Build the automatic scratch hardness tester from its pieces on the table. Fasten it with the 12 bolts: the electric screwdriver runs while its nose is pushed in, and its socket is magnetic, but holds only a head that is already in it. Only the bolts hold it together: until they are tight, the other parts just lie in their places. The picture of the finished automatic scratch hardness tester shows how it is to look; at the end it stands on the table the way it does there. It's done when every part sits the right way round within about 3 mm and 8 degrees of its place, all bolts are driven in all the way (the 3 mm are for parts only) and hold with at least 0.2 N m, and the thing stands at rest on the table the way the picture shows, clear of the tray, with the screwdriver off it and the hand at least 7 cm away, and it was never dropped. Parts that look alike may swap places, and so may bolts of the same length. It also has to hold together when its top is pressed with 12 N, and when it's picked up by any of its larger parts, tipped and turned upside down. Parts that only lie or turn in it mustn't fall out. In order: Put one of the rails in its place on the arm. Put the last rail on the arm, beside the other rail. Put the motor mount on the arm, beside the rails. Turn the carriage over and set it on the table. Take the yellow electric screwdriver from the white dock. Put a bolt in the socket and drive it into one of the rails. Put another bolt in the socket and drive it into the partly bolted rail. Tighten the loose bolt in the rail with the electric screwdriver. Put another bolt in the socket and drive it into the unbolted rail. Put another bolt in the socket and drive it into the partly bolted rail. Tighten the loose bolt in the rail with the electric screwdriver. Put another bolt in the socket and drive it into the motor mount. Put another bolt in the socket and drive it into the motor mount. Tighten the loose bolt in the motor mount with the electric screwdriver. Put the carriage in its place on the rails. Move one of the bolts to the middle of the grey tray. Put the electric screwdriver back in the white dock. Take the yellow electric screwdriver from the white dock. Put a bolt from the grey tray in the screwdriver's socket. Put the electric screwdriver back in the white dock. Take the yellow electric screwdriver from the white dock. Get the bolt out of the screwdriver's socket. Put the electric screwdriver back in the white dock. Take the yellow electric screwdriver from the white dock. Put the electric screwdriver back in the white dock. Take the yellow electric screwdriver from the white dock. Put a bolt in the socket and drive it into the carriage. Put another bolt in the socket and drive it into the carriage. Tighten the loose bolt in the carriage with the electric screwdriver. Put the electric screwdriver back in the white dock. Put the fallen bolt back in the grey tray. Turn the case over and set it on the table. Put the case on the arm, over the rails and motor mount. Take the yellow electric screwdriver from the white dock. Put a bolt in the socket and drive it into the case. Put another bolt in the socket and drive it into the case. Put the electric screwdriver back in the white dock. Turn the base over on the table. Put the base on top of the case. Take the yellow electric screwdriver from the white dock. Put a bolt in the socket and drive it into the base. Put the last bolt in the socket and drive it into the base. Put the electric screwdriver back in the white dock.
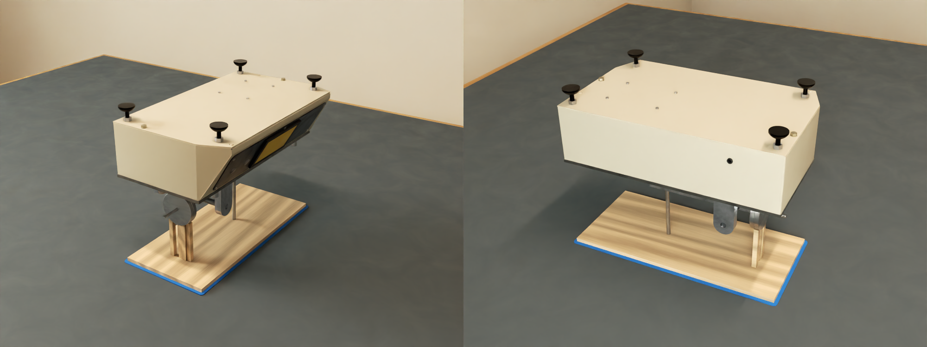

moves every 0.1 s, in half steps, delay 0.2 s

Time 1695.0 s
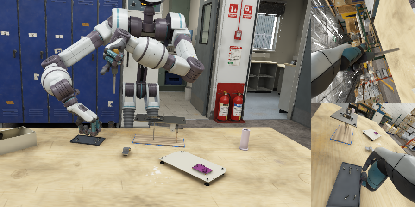C514 R425617561505599511591500459000t524545633i527571636m508554593e350550663 L466528541563540433571506570000t585382598i531460586m508456569e550539639

R515512538500556500500t500500499i500499499
R520514543500564500500t500503498i500496498m500500498e480530573
R522514543498566500500t501504498i501495497m500499496e504566584
R519516540498564500500
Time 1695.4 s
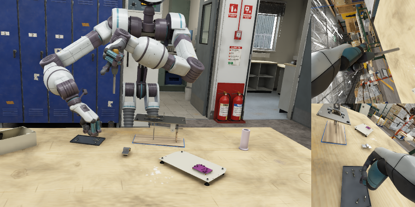C514 R427619566507599510576501435000t524549634i528566636m508554593e344550671 L466528541563541433571506570000t585382598i531460586m508456569e550539639

R516516536498556502500m500500496
R512516523498540502500m500500496
R507522516498524502500m500500496
R503518507t500504498i500496498m500500496
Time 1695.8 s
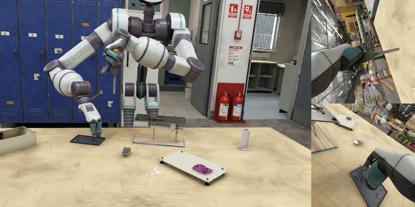C514 R431622574511599506540501408000t524550633i528565635m509554589e345561686 L467528541563540433571506570000t585382598i531460586m508456569e550539639

R500510500m500500496
R496506497500500500500m500500496
R493502497m500500496
R485500495m500501497
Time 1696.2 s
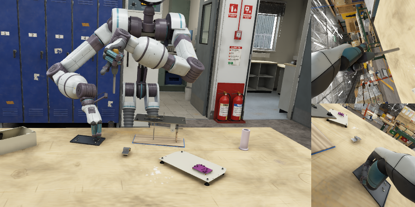C514 R432625576512599504530500405000t524550633i528565635m509554584e347565690 L466528541563540433571506570000t585382598i531460586m508456569e550539639

R481498492
R479500492m500502498
R482500490
R487500493
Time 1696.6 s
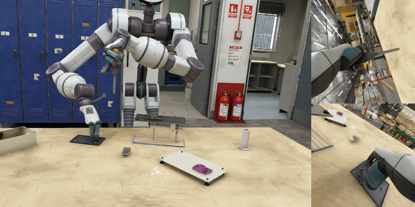C514 R430625575512599504530500405000t524550633i528565635m509555580e346564689 L466528541563540433571506570000t585382598i531460586m508456569e550539639

R493498497
R496494499
R498488500
R500484500
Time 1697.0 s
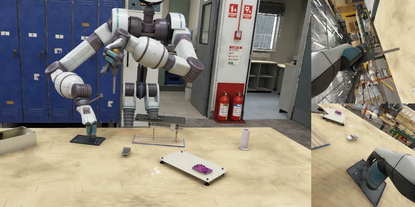C514 R427625573512599504530500405000t524550633i528565635m509556578e345563689 L466528541563540433571506570000t585382598i531460586m508456569e550539639

R500482500
R500484502
R500488502
hold
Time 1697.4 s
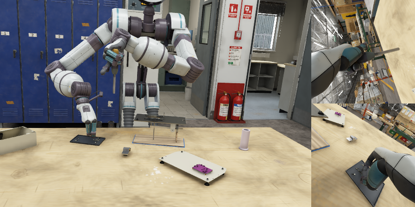C514 R426622573512599504530500405000t524550633i528565635m509556578e344562689 L466528541563540433571506570000t585382598i531460586m508456569e550539639

hold
hold
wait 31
R496500499
R486498497t500502499i500498499m500499503
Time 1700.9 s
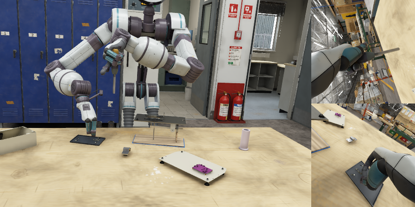C514 R426621573512599504530500405000t524550633i528565635m509556578e344561689 L466528541563540433571506570000t585382598i531460586m508456569e550539639

R471494494500496500500t501499500i500502500m500498509
R442488493500492500500t500496500i499505500m500499509
R420484491500490500500i499505500m500500511
R411482489500490500500
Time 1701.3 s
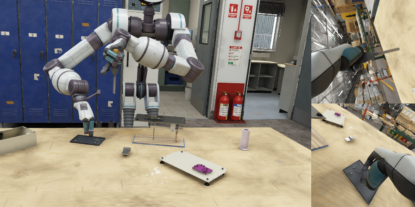C514 R422620572511599504532500405000t524549633i528567635m509554584e342559689 L467528541563541433571506570000t585382598i531460586m508456569e550539639

R414484490500490500500m500499504
R434486491500492498500m500500502
R458490496500494498500
R480496498
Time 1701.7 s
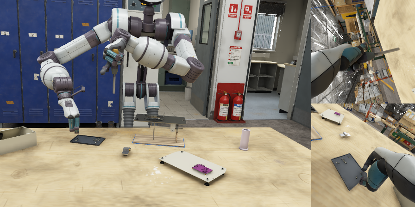C514 R404617570511599505539500408000t524546633i527571636m509554592e333547690 L466528541563540433571506570000t585382598i531460586m508456569e550539639

hold
hold
hold
hold
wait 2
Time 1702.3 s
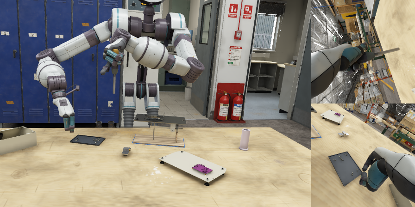C514 R400616570512599505541500409000t524546633i527571636m509554593e331544690 L466528541563540433571506570000t585382598i531460586m508456569e550539639

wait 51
R502500500500508500500
R504502501500518500500
R508508500500532502500
R513512498500548502500e531558520
R517514497500558500500
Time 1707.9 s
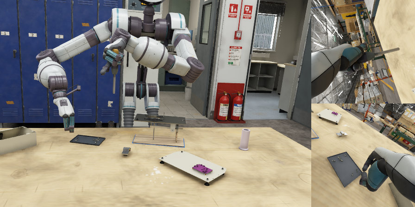C514 R401616570512599504535500406000t524546633i527571636m509554593e331545691 L466528541563540433571506570000t585382598i531460586m508456569e550539639

R517514497500564500500
R517514495500566502500
R517516497499566504500
R517516497499562504500
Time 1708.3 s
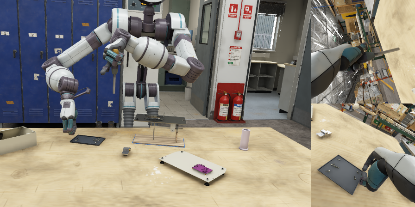C514 R403619569514599500496501400000t524546633i527571636m509554593e339559695 L466528541563541433571506570000t585382598i531460586m508456569e550539639

R515516497499556504500
R511520496500540502500
R509520498502524502500
R504516499
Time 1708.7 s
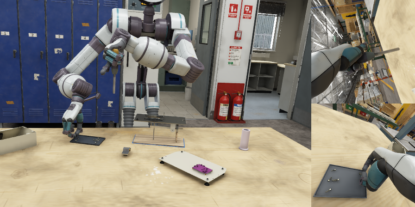C514 R406622568512599495453501412000t524546633i527571636m509554593e356576696 L466528541563540433571506570000t585382598i531460586m508456569e549539639

R502512500
R500506502500496502500
R500502502500490502500
R500500502500480500500
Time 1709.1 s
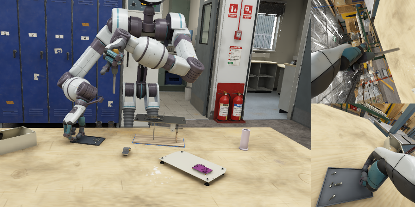C514 R407626568511599494444501417000t524546633i527571636m509554593e361580695 L466528541563540433571506570000t585382598i531460586m508456569e549539639

R501500504500472500500e460470505
R501500504500464500500
R500498502498460498500
R499498504498460498500
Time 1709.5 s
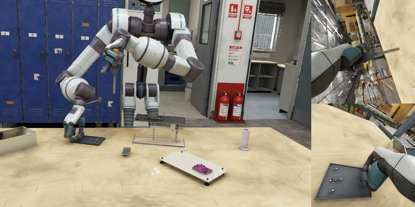C514 R408626568510599495455501410000t524546633i527571636m509554593e356576696 L467528541563541433571506570000t585382598i531460586m508456569e550539639

R499498506500460498500
R499500504500460498500
R498500502500460498500
R499500504500458498500
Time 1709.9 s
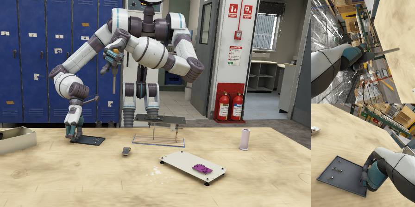C514 R408626569511599498483500401000t524546633i527571636m509554593e347568696 L466528541563540433571506570000t585382598i531460586m508456569e550539639

R499498504500458498500
R500498502500460498500
R500498502500460498500
R498498500500460498500
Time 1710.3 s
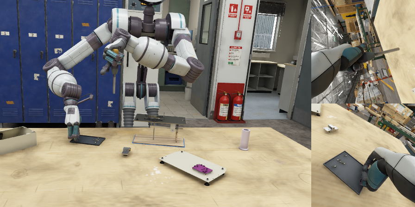C514 R408626570511599502513501401000t524546633i527571636m509554593e339558693 L466528541563540433571506570000t585382598i531460586m508456569e550539639

R500498500501460496500
R500498500501460496500
R500500502500460498500
R500498500500460498500
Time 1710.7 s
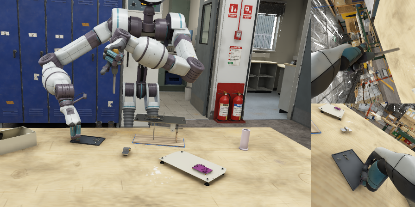C514 R408626570510599505541501409000t524546633i527571636m509554593e335549688 L466528541563540433571506570000t585382598i531460586m508456569e550539639

R500498500500464498500
R500498500500472498500
R502500500500480498500
R502496500
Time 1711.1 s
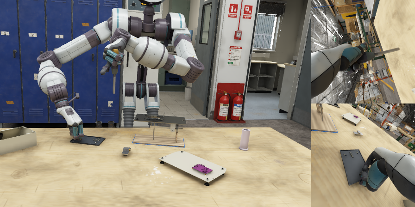C514 R407626571509599508565500424000t524546633i527571636m509554593e335547684 L466528541563540433571506570000t585382598i531460586m508456569e550539639

R500490500
R493480495502508500500
R483470491502520500500
R473464483500532500500
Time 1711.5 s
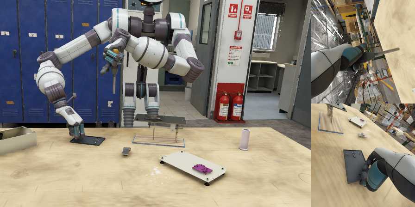C514 R407625571509599508571500430000t524546633i527571636m509554593e336547682 L466528541563540433571506570000t585382598i531460586m508456569e550539639

R463466479500540500500
R469472480500536500500
R476482485498528502500
R487492493498516502500
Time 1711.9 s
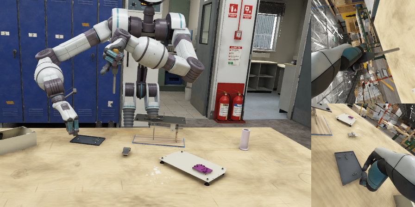C514 R402619567510599508555501416000t524546633i527571636m509554593e332542684 L466528541563540433571506570000t585382598i531460586m508456569e550539639

hold
R500498500500500500500
hold
R500500500
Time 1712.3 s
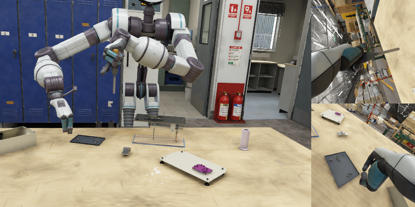C514 R399616565511599505543500410000t524546633i527571636m509554593e331541685 L466528541563540433571506570000t585382598i531460586m508456569e550539639

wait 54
R507506505
R516514511500498500500
R525528517500496500500
R531538520500494500500
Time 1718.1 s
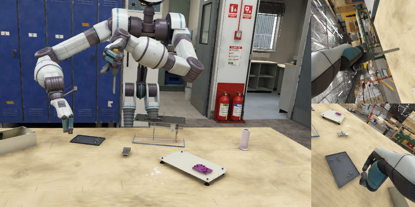C514 R400617566511599506544500410000t524546633i527571636m509554593e331541685 L466528541563540433571506570000t585382598i531460586m508456569e550539639

R527542519500494500500
R518534512
R509524506
R504512503
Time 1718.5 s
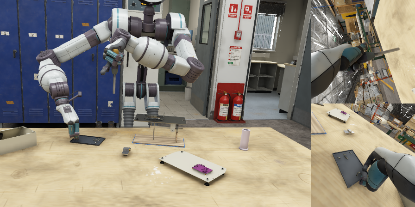C514 R406625570511599506547500412000t524546633i527571636m509554593e333545686 L466528541563541433571506570000t585382598i531460586m508456569e550539639

R500504502
hold
R500500500
hold
hold
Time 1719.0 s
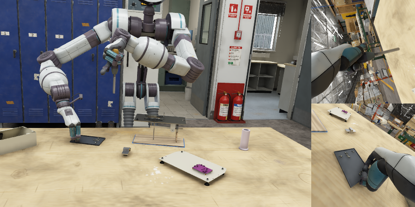C514 R406627570511599506547500412000t524546633i527571636m509554593e334547687 L466528541563540433571506570000t585382598i531460586m508456569e550539639

hold
Rt500500501
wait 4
R500502500
R500504500
hold
R500504500
hold
Rt500502500i500497500
Rt500504500i501495500
Rt500504500i501495500
Rt500504500
Rt500501499i500498499m500500499
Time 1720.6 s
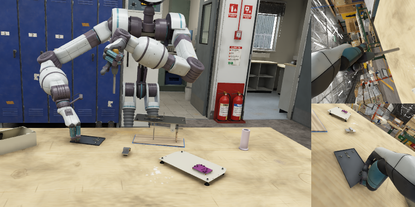C514 R406627570511599506547500412000t525548633i527569636m509554593e334547686 L466528541563541433571506570000t585382598i531460586m508456569e550539639

R500504502t500503498i500496498m500500496
Rt500504498i501495497
Rm500500496
Rt500503499m500500496
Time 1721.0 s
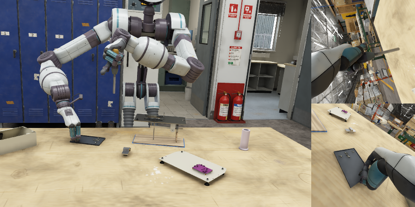C514 R406627570511599506547500412000t525550633i528566635m509555592e334547687 L467528541563540433571506570000t585382598i531460586m508456569e550539639

R500504500t500502499i500497499m500500496
Rm500500496
Rm500500496
hold
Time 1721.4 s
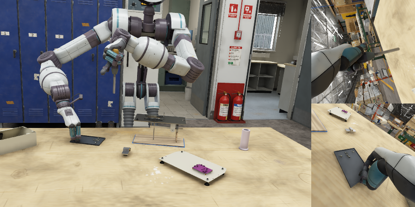C514 R406627570511599506547500412000t524550633i528566635m509555586e334547686 L466528541563540433571506570000t585382598i531460586m508456569e550539639

hold
hold
Re505510505
hold
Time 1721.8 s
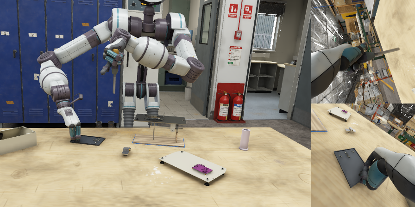C514 R406627570511599506547500412000t524550633i528566635m509555582e334547686 L467528541563540433571506570000t585382598i531460586m508456569e550539639

hold
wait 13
Rt500501500i500499500
Rt500499500i500501500
hold
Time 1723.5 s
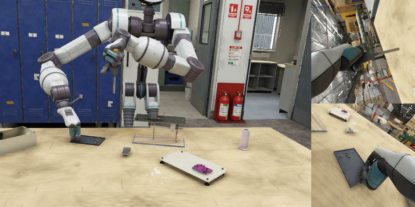C514 R406627570511599506547500412000t524550633i528565635m509555582e335548687 L467528541563540433571506570000t585382598i531460586m508456569e550539639

Rt500499500i500501500
Rt500498500i500502500
Rt500496500i500503500
Ri499504500
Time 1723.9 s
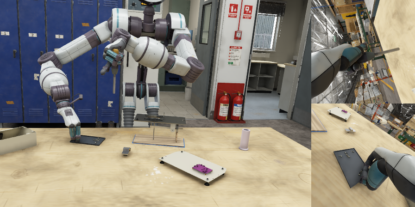C514 R406627570511599506547500412000t525549633i528566635m509555582e335548687 L466528541563540433571506570000t585382598i531460586m508456569e550539639

Rt499495501
hold
Rt499496501i499502501
R500500502
R500494502t499497502
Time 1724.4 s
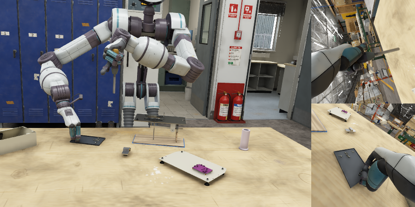C514 R406627570511599506547500412000t525546632i527569635m509555582e335548687 L467528541563540433571506570000t585382598i531460586m508456569e550539639

R507484503500510500500
R515476505500522500500t500501501m500500502
R529472508500536500500t500503500m500500506
R539470510500550500500m500500507
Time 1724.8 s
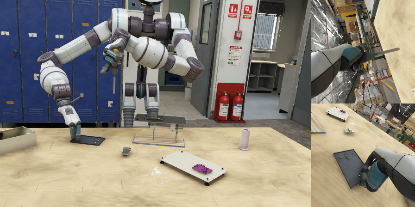C514 R407625571511599506543500410000t524543634i527571636m509555582e334548688 L466528541563540433571506570000t585382598i531460586m508456569e550539639

R543472508500558500500m500500507
R542474506500558502500m500499504
R534480505500546502500m500500503
R524486503500532502500
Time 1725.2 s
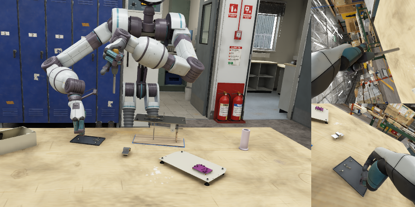C514 R415619572513599502508501400000t524546634i527571636m509554590e338556692 L466528541563540433571506570000t585382598i531460586m508456569e550539639

R512492500500516502500
R506496501m500500501
hold
hold
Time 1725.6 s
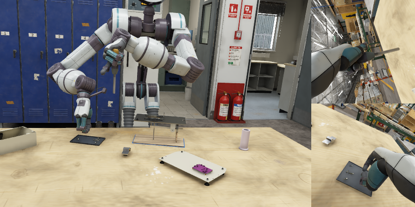C514 R419617572513599499488500401000t524546634i527571636m509554592e346565693 L467528541563540433571506570000t585382598i531460586m508456569e550539639

hold
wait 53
R498500500500498500500
R489500496500490500500
R476498489500476500500
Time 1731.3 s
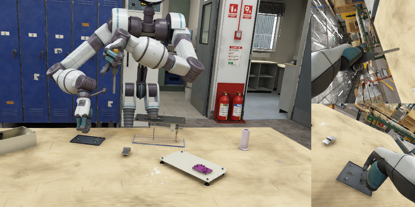C514 R419617572512599499488500401000t524546634i527571636m509554593e346565693 L466528541563540433571506570000t585382598i531460586m508456569e550539639

R456498483500458500500
R441496478500446500500
R431496476500442498500
R435496477501446496500
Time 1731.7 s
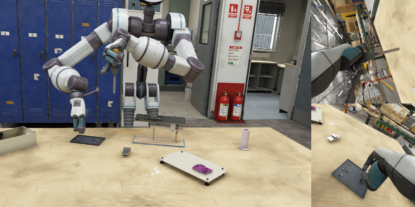C514 R413616570511599502511500401000t524546634i527571636m509554593e340558691 L467528541563540433571506570000t585382598i531460586m508456569e550539639

R451496480499460496500
R470496488498472498500
R487498495
R494498499
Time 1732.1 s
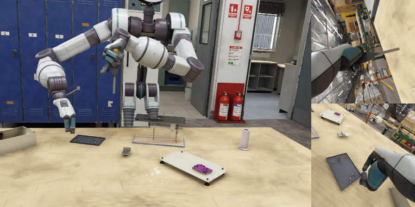C514 R401616566511599505543500410000t524546634i527571636m509554593e332543686 L466528541563540433571506570000t585382598i531460586m508456569e550539639

hold
hold
hold
hold
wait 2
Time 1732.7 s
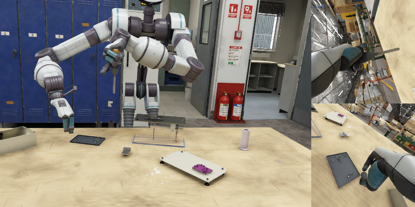C514 R400616565511599505547500412000t524546634i527571636m509554593e332542685 L466528541563540433571506570000t585382598i531460586m508456569e550539639

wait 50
R504504503
R513514509500502500500
R522528514500506500500
R527540517500508500500
R527542517500508500500
R522536514
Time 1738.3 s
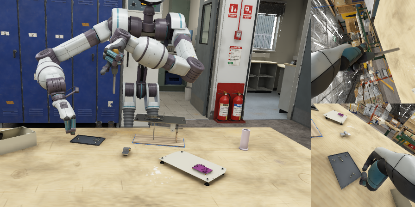C514 R402619567511599505545500411000t524546634i527571636m509554593e332544686 L466528541563541433571506570000t585382598i531460586m508456569e550539639

R510524510500502500500
R503514505
R502508500
hold
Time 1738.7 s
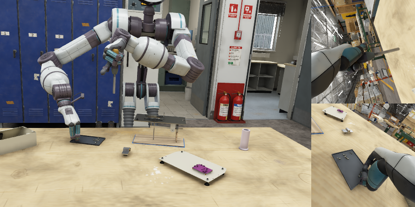C514 R407626570511599505541500409000t524546634i527571636m509554593e335549688 L466528541563541433571506570000t585382598i531460586m508456569e550539639

R500500500
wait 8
R500502500
R500504500
hold
Ri500501500
hold
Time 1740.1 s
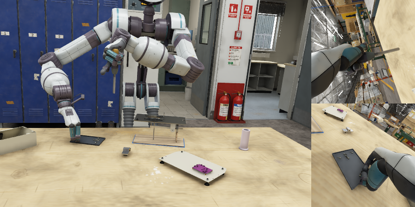C514 R407627570511599505541500409000t524546634i527571635m509554593e335549688 L466528541563540433571506570000t585382598i531460586m508456569e550539639

Rt500503500i500497500
Rt500505500i500496500
Ri500495500
Rt500500499i500499500
Rt501502499i501497499m500500498
Rt501504498i501496498m500499496
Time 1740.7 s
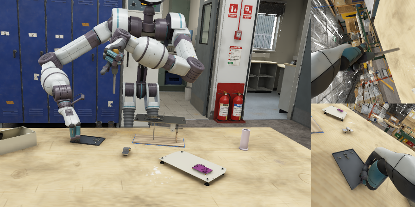C514 R407627570511599505541500409000t524550633i527568635m509554593e335549688 L466528541563541433571506570000t585382598i531460586m508456569e550539639

hold
Rt500503499i500498499m500500496
Rm500500496
Rm500500496e505510505
